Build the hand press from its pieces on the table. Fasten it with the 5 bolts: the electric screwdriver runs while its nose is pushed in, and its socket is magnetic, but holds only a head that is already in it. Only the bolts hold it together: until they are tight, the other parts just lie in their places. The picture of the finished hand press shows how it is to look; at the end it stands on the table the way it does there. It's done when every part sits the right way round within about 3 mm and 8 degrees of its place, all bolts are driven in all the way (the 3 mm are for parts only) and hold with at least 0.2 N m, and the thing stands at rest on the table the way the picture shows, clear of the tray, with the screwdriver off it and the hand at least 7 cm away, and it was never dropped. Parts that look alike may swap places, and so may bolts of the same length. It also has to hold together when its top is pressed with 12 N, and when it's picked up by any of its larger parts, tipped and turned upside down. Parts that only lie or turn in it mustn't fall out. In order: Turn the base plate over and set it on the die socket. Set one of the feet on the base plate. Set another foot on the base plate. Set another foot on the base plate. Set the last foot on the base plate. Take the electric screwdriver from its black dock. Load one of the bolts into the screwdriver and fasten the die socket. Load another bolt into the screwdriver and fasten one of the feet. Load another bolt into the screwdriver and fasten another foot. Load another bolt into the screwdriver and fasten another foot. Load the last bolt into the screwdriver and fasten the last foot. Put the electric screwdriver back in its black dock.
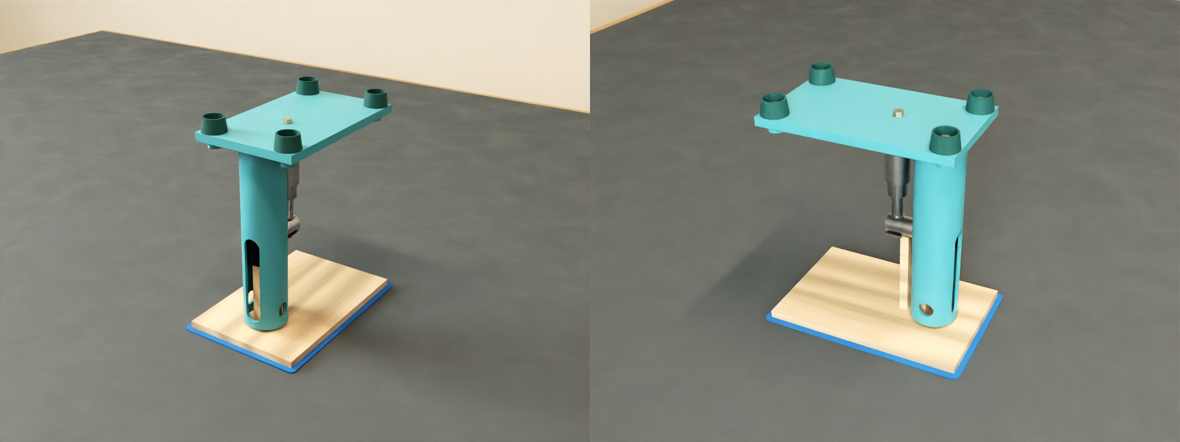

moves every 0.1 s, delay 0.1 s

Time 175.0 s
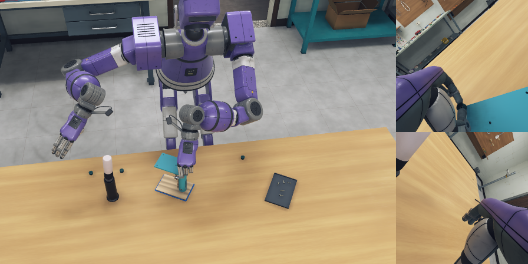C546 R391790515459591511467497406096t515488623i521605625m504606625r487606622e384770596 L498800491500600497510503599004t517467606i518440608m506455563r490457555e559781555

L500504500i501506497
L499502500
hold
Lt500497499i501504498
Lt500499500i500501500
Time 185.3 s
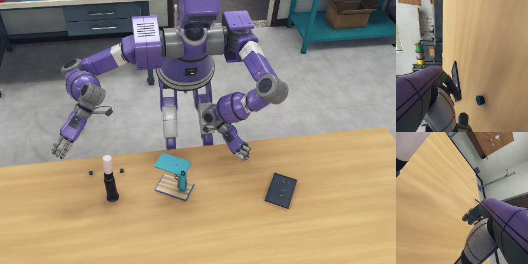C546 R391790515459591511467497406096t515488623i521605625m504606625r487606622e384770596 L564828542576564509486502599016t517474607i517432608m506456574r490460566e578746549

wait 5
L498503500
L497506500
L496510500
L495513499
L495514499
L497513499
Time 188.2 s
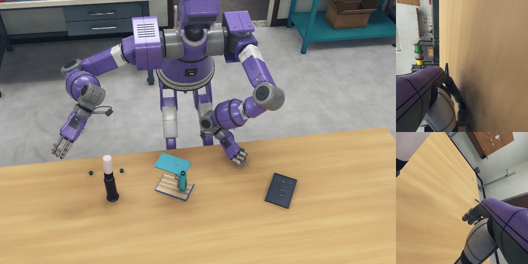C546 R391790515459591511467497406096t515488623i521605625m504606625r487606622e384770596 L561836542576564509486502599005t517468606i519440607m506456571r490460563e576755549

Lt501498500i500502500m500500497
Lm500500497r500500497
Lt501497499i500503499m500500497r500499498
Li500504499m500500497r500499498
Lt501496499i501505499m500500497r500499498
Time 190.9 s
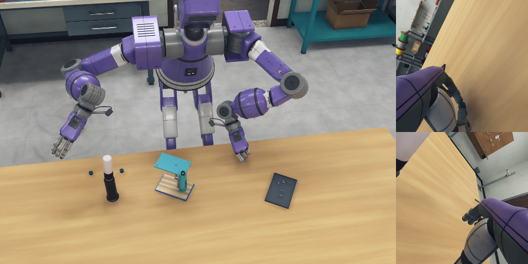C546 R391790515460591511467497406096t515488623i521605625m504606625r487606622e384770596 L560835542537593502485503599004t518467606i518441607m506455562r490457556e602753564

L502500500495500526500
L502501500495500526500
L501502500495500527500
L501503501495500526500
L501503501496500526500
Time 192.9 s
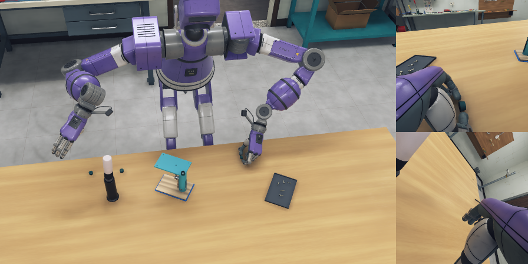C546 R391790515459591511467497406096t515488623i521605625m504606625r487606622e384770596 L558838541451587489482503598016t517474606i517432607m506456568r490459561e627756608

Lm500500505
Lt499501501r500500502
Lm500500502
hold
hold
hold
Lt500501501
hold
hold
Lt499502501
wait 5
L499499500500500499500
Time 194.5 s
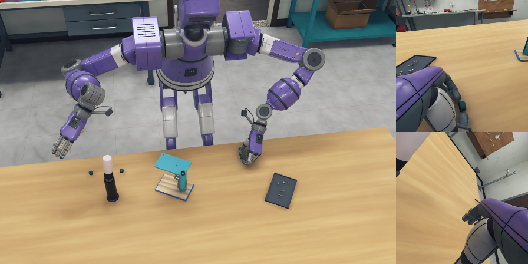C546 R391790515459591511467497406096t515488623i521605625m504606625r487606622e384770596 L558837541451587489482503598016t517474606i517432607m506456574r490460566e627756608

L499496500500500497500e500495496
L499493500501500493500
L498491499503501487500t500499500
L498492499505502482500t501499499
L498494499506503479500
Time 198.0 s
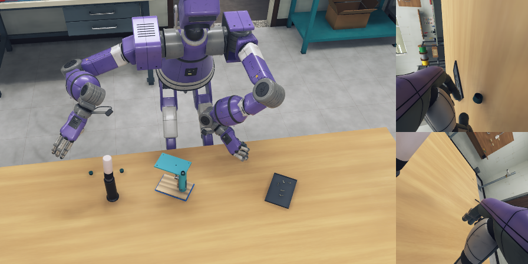C546 R391790515459591511467497406096t515488623i521605625m504606625r487606622e384770596 L563828542581558510486502599016t517475606i517432607m506456574r490460566e575751548

L494508499
L492512498500499500500
L493513498
L496513499
L498511500
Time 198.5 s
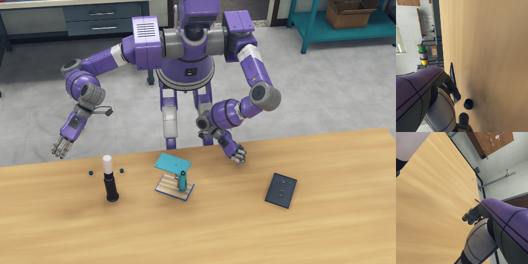C546 R391790515459591511467497406096t515488623i521605625m504606625r487606622e384770596 L560833542581557511485502599016t517475606i517432607m506456574r490460566e572755548

L500507500
L500503500
L500501500
L500501500
hold
Lt501499501
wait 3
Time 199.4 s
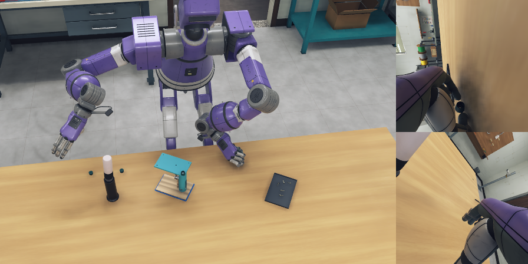C546 R391790515460591511467497406096t515488623i521605625m504606625r487606622e384770596 L560836542581557511485502599016t516474606i517432607m506456574r490460566e571758548

Lt501496500i500504500
hold
Lt501496500i500504500
Li500503500
Lt501498500
Lt501501500
Lt501498499i500504499m500500497r500500498
Lt502497498i501505498r500500497
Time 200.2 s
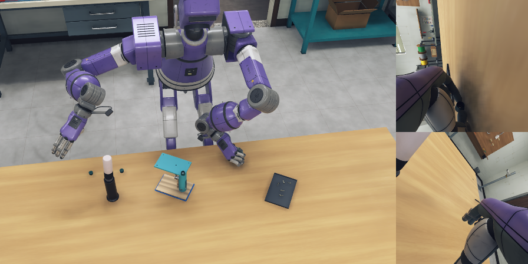C546 R391790515459591511467497406096t515488623i521605625m504606625r487606622e384770596 L560836542581557511485502599009t516470606i518437607m506456574r490460566e571758548

Li501504499m500500497r500500497
Lt501497499i500503499m500500497r500500497
Lt501497500m500500497r500500497
Lt501497500i501504499m500500497r500500497
Lt501497499m500500497r500499497
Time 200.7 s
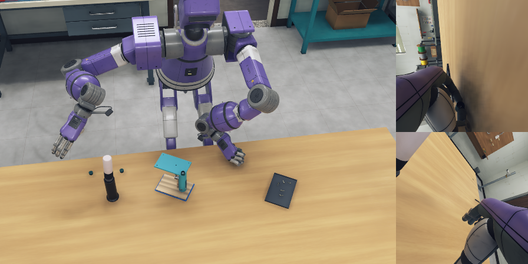C546 R391790515460591511467497406096t515488623i521605625m504606625r487606622e384770596 L560836542581557511485502599005t517468605i518440607m507456569r490460561e571758548

Li501505498m500500497r500499497
Lt501496499m500500497r500499497
Lm500500497r500499498
Lm500499498
Lm500499498r500499499
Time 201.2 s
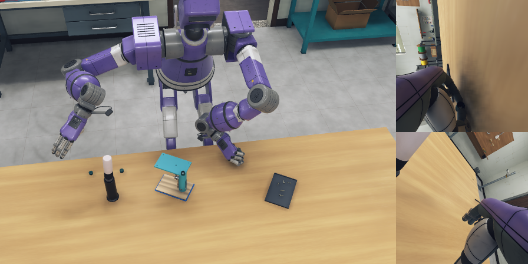C546 R391790515460591511467497406096t515488623i521605625m504606625r487606622e384770596 L560836542581558511485502599005t517467606i518440607m507456564r490458557e571758548

Lr500499499
Le505506503
hold
hold
hold
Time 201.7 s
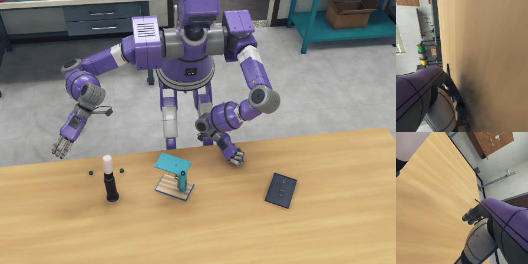C546 R391790515459591511467497406096t515488623i521605625m504606625r487606622e384770596 L560836542581557511485502599005t517467606i518440608m507455563r490457556e572759549

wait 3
L501499500
L501493500500500501500i501506498
L498485498499500504500e505484498
L493476495499500509500t500496498
L485471490498500514500
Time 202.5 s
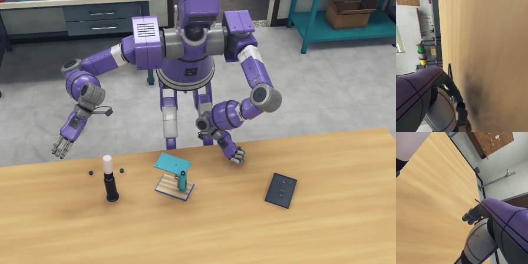C546 R391790515459591511467497406096t515488623i521605625m504606625r487606622e384770596 L560833541580560510485502599005t518468607i519440608m507455563r490457556e574756549

L478472485497500519500
L472473480496500522500
L469476478496500523500e515479505
L468477478496500524500
L467477478495500524500
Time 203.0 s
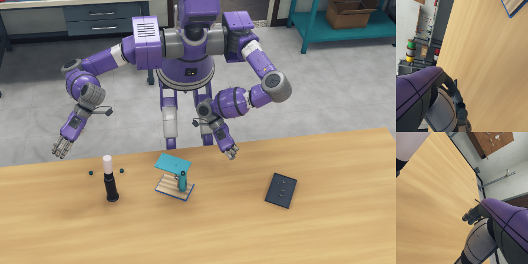C546 R391790515459591511467497406096t515488623i521605625m504606625r487606622e384770596 L546820533554584506485503599005t518468607i519441608m507455563r490457556e582743550

L468478478495500524500e514491507
L469477477496500525500
L471478478496500524500
L470479479495500524500
L469480480495500524500e509503505
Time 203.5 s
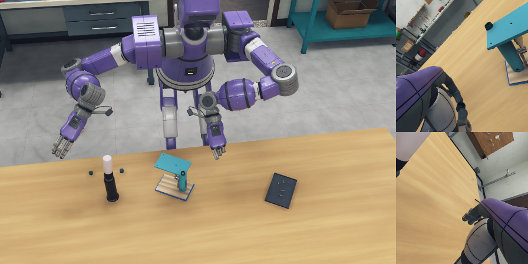C546 R391790515460591511467497406096t515488623i521605625m504606625r487606622e384769596 L527808521513599499483503599005t518468607i519441608m507455563r490457556e590739554

L468480481496500525500
L469481481496501525500
L471483481495501524500
L474489482496500522500e504515502
L479498485497500520500
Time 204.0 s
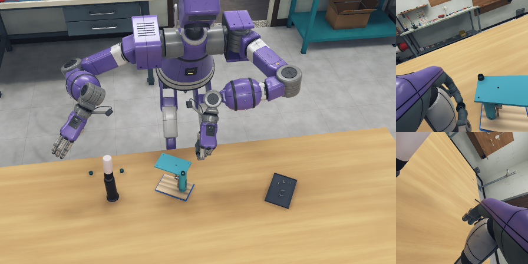C546 R391790515460591511467497406096t515488623i521605625m504606625r487606622e384769596 L509797510469595491483503598005t518468607i519441608m507455563r490457556e593743556

L486506490497500515500
L493510495498500510500
L497510499499500505500
hold
L500502500
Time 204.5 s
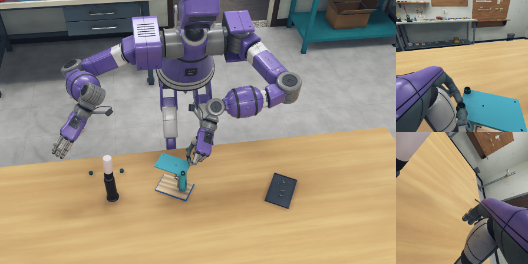C546 R391790515459591511467497406096t515488623i521605625m504606625r487606622e384770596 L501798505447584488482503598005t518468607i519441608m507455563r490457556e594752557

hold
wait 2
Lt499496497
hold
Lt499496498
hold
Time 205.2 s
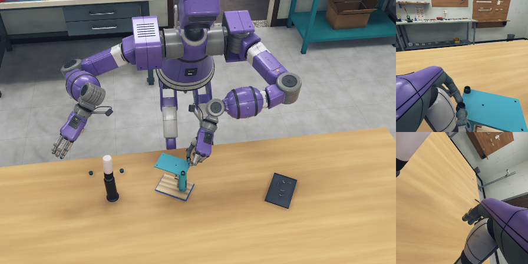C546 R391790515459591511467497406096t515488623i521605625m504606625r487606622e384770596 L501799505447584488482503598005t517467606i519440608m507455563r490457556e594752558

hold
hold
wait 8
L500501500t501496498
L501502499
L501504498
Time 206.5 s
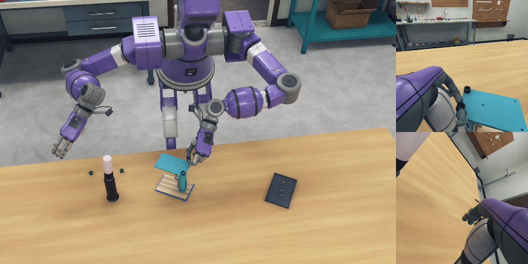C546 R391790515459591511467497406096t515488623i521605625m504606625r487606622e384770596 L501799505447584488482503598005t517467607i519440608m507455563r490457556e594752558

L500505498
L500506499t500496498
L500506500
L500504500
L499502500
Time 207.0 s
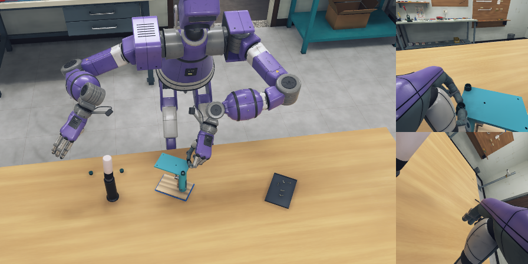C546 R391790515459591511467497406096t515488623i521605625m504606625r487606622e384770596 L501801504447584488482503598005t517467607i519440608m507455563r490457556e594754558

hold
hold
Lt500498499i500503499
Lt500499500i500501500
Lt500501500i500499500
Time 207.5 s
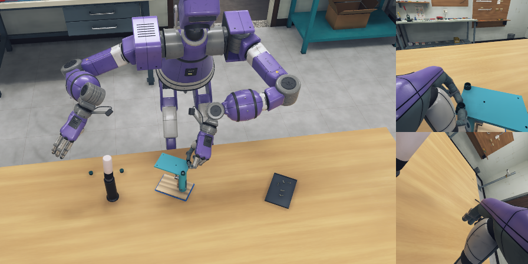C546 R391790515459591511467497406096t515488623i521605625m504606625r487606622e384770596 L501802504447584488482503598005t517467607i518440608m507455563r490457556e594755558

Lt500502500i500498500
Lt500503500i500497500
Lt500503500i500497500
Lt500506500i499493499m500501504r500501504
Lt500504500m500501506r500501505
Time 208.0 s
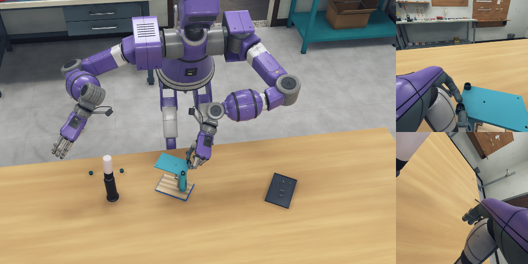C546 R391790515459591511467497406096t515488623i521605625m504606625r487606622e384770596 L501802504447584488482503598011t517471607i518437608m507455563r490457556e594755558

Lm500500506r500501505
Lm500500506r500501505
Lm500500506r500501505
Lr500501504
hold
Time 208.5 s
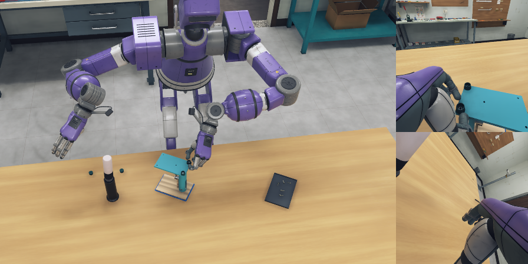C546 R391790515459591511467497406096t515488623i521605625m504606625r487606622e384770596 L501802504447584488482503598016t517475607i517431607m507456573r490459565e594755558

hold
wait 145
L500495500e500494499
L501489500
L505484500500500499500
L512483499500500497500t500498499i500502500
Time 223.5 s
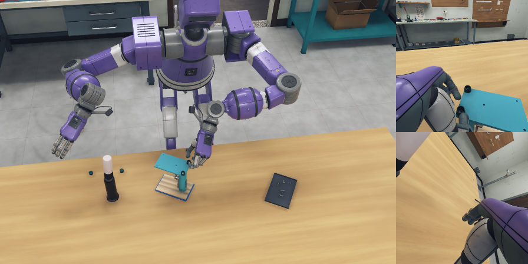C546 R391790515459591511467497406096t515488623i521605625m504606625r487606622e384770596 L502799504447584488482503598016t517475607i517431607m507456574r490460566e594753557

L522491498500500495500t500495500i500505501
L531500498499501494500i500505500e518488512
L537508498499501493500i500505500
L541511497499501493500t500498500i500505500
L542513497500501493500i500504500
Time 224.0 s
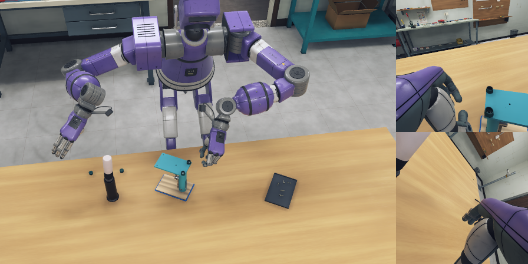C546 R391790515460591511467497406096t515488623i521605625m504606625r487606622e384770596 L517798503456589487483506598008t517470607i518437608m507456574r490460566e602747562

L540514498500501493500t500498500i500502500e519497519
L541514498500501493500t500497500
L541513498499500493500t500499499i500503499
L541513498499500494500t501497498i501505498m500500497r500500497e516498519
L540512498499501494500t501497498
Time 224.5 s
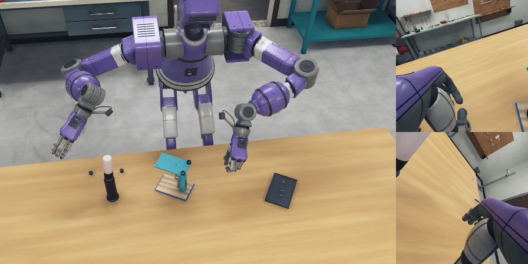C546 R391790515460591511467497406096t515488623i521605625m504606625r487606622e384770596 L540805502467594486486509599003t517467606i518441608m507456574r490460566e613747573

L541511499500501493500t500499501i500498501m500500501r500500501
L541512499500501493500
L542514499499501493500e510498517
L543514499499500493500t500501500
L543512498499500493500
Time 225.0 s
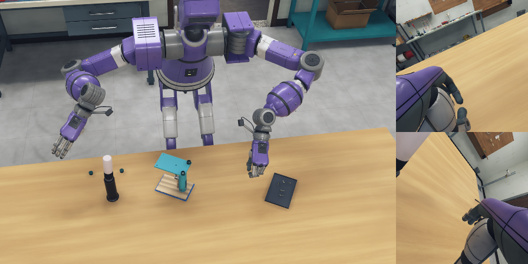C546 R391790515460591511467497406096t515488623i521605625m504606625r487606622e384770595 L563812501479597486489512599002t518465607i519441608m507456574r490460566e620746583

L541514499500501493500
L540514499500501493500
L541515499499500493500e504500510
L542515499499500493500
L540514498499501493500
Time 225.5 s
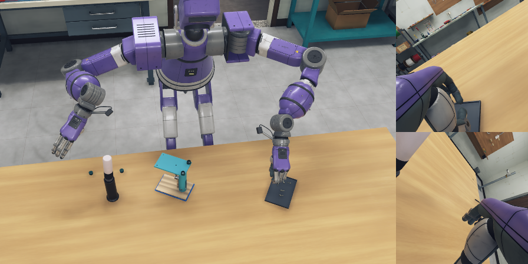C546 R391790515459591511467497406096t515488623i521605625m504606625r487606622e384770596 L585820501492598485492515599003t518466606i519441608m507456574r490460566e623746591

L535518499500501494500
L527519498499500495500
L516517499499500496500
L506513499
L501507499
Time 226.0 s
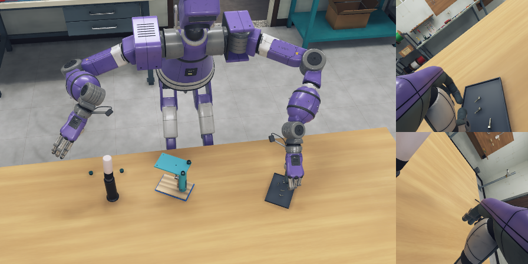C546 R391790515460591511467497406096t515488623i521605625m504606625r487606622e384770596 L600829500501599484494516599003t518466606i519441608m507456574r490460566e624749593

hold
hold
hold
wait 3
Le501508505
Le501515509
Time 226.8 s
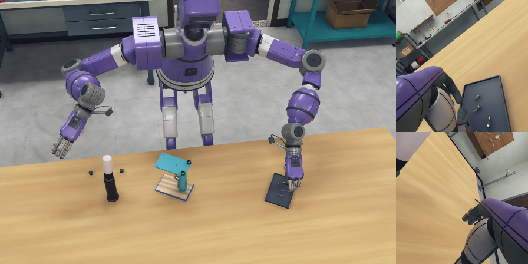C546 R391790515459591511467497406096t515488623i521605625m504606625r487606622e384770596 L600830500501599484494516598003t518466606i519441608m507456574r490460566e624750592

Le501518510
Le500518509
Le499518508
Le499517508
Le498518508
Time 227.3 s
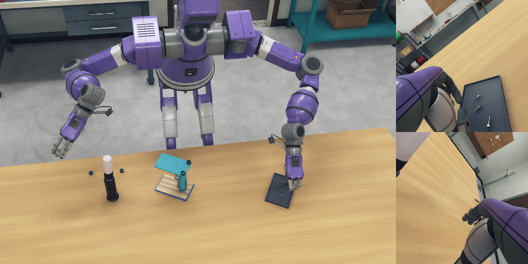C546 R391790515459591511467497406096t515488623i521605625m504606625r487606622e384770596 L600830500501599484494516599003t518466606i519441608m507456574r490460566e624759597

Le497519508
Le496519507
Le495520507
Le494521507
Le492521507
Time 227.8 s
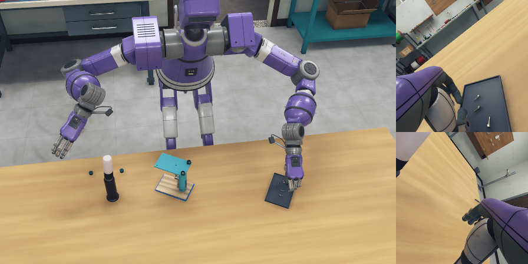C546 R391790515460591511467497406096t515488623i521605625m504606625r487606622e384770596 L600830500501599484494516599003t518466606i519441608m507456574r490460566e622769601

Le491522506
Le489524506
Le487526505
Le484527504
L500500500e482528503
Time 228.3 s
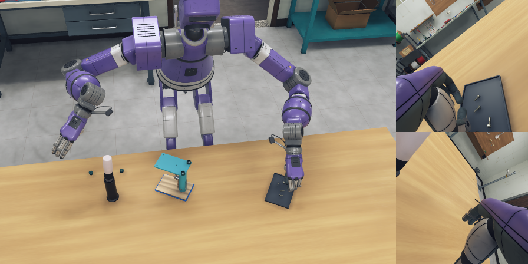C546 R391790515460591511467497406096t515488623i521605625m504606625r487606622e384770596 L600830500501599484494516599003t518466606i519441608m507456574r490460566e617781604

Le479528502
Le476529500
Le473528498
Le477522497
L500500500
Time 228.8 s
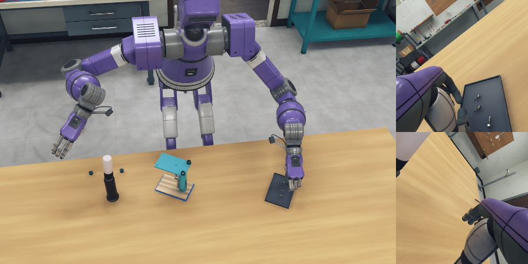C546 R391790515460591511467497406096t515488623i521605625m504606625r487606622e384770596 L601830500500599484494516598003t518466606i519441608m507456574r490460566e605797605

hold
hold
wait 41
Rm500499500
Ri498501500m500485500r500492501
Ri496501499m500453485r500462496
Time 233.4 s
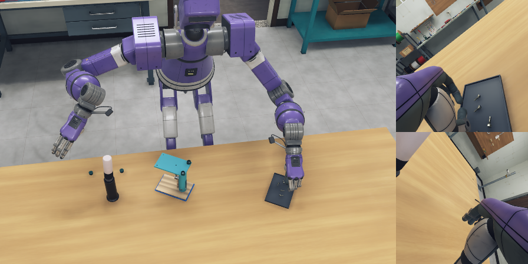C546 R391790515459591511467497406096t515488623i521605625m504605625r487606622e384770596 L601830500501599484494516598003t518466606i519441608m507456574r490460566e602799605

Ri495501499m501445465r502438471
Rm502460454r503448450
Rm502483465r503474455
Rr501496474
hold
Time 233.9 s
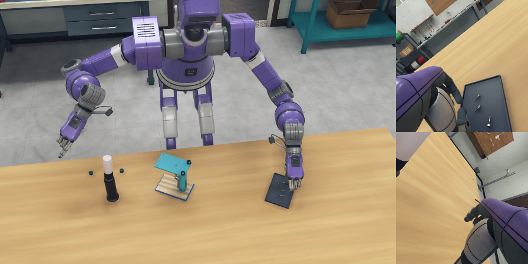C546 R391790515459591511467497406072t515488623i516606623m506544577r490539573e384770596 L601830500501599484494516598003t518466606i519441608m507456574r490460566e602799605

Rm500500499r500501496
Rr500500498
R500501500500499501500t500504501i500489502
R501504500499496502500t500509501i500484501
R503508500499491503500t500511501i500484496
R505514501499485505500t500511500i500487489
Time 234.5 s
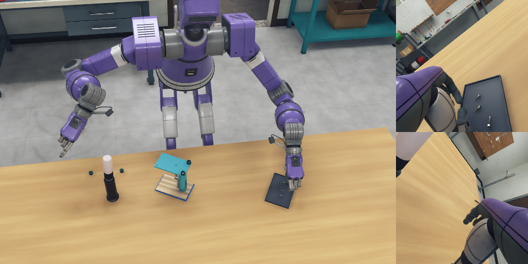C546 R391791515458590510470496405062t515492624i516595625m506543575r490540566e385771597 L601830500501599484494516598003t518466606i519441608m507456574r490460566e602799605

R507519502498481507500t500511495i501488484
R508521501497478508500t500512488i501490488
R508523501497476508500t501512484i501490494
R508524501497475508500t501510487i501491498
R508524501497476508500t501511493i501494500
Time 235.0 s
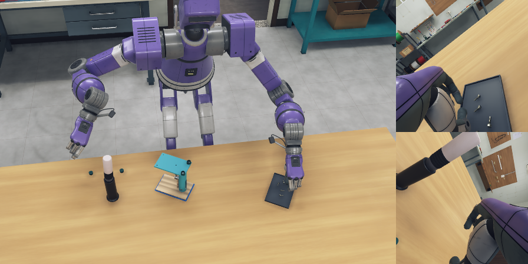C546 R394800515447584489506491401031t516513614i517575608m506544575r490540566e388779610 L601830500501599484494516598003t518466606i519441608m507456574r490460566e602799605

R508525501497475509500t500509498i500497500
R507524500497475509500t499502499i500495499m500500499
R507524501497475508500t500507497i502489495m500500497r500500498
R507524501498475508500t501514494i503483491m500500497r500500497
R505524502498476508500t502517494i503486493m500500497r500500497
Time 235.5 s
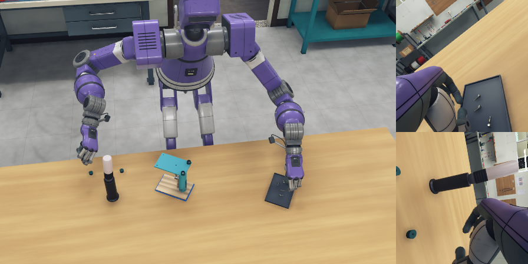C546 R398813514446574460551491415015t516524606i518564606m506543573r490540566e390778624 L601830500501599484494516598003t518466606i519441608m507456574r490460566e602799605

R504524502497477507500t500497503i498510505m500500502r500500502
R503524501498480506500t500490504i497515507m500500502
R502522501498485505500m500500502
R501517501499491503500t500496501i499505501m500500501
R500511501500496501500m500500501
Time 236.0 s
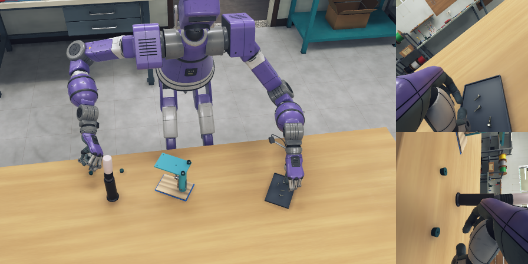C546 R401825514456565438580497441013t517527606i517567607m506543573r490540566e385767624 L601830500501599484494516598003t518466606i519441608m507456574r490460566e602799605

R500504500
R500501500
R500500500
hold
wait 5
Re504508504
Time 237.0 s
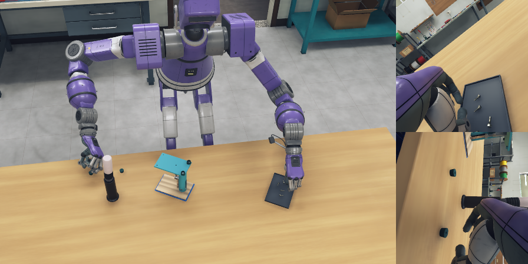C546 R401828514458565436582498443015t517526606i517568607m506543574r490540566e384766623 L601830500501599484494516598003t518466606i519441608m507456574r490460566e602799605

Re507515507
Re509518508
Re512521509
Re515525509
Re519530510
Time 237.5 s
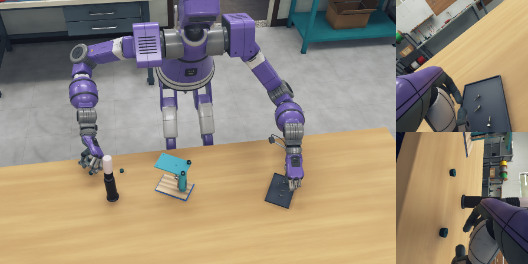C546 R401828514458565436582498443015t517526606i517568607m506543574r490540566e388773626 L601830500501599484494516598003t518466606i519441608m507456574r490460566e602799605

Re524535509
Re530538506
Re536542503
Re539542498
Re529530496
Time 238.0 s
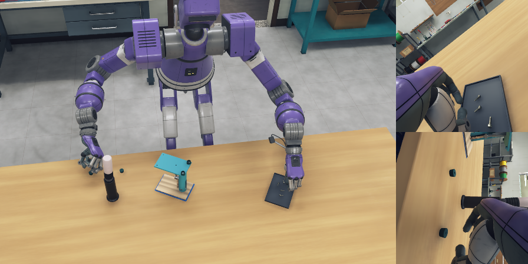C546 R401828514458565436583498444015t517526606i517568607m506543574r490540566e402792630 L601830500501599484494516598003t518466606i519441608m507456574r490460566e602799605

hold
hold
hold
hold
hold
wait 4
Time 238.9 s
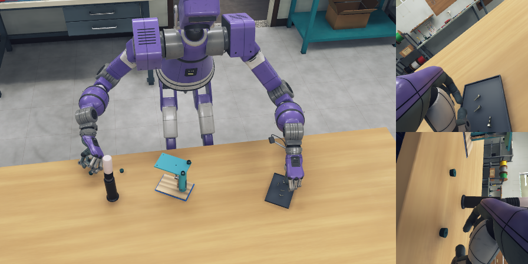C546 R401828514458565436582498443015t517526606i517568607m506543574r490540566e409800629 L601830500501599484494516598003t518466606i519441608m507456574r490460566e602799605

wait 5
R501502501
R501505502
R502509503
R503513504
R503514504e507504503
R502513503
